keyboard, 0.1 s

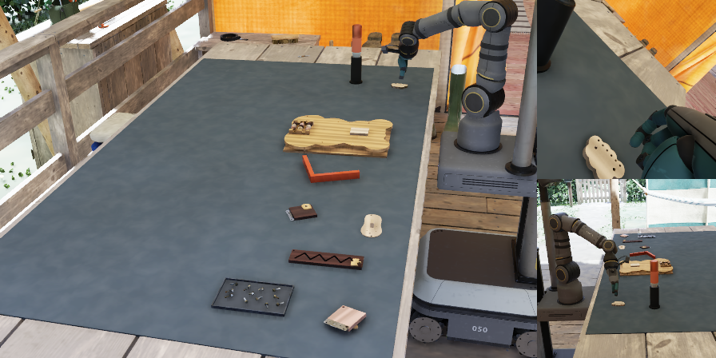R 437 787 2276, -6 100 2, 22 0 98, 28, tips 13 12 90, 13 67 91, 5 37 62. Base. Camera 831, -2 46 89, 100 4 0

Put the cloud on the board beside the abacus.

> d5 w5 e2 l1
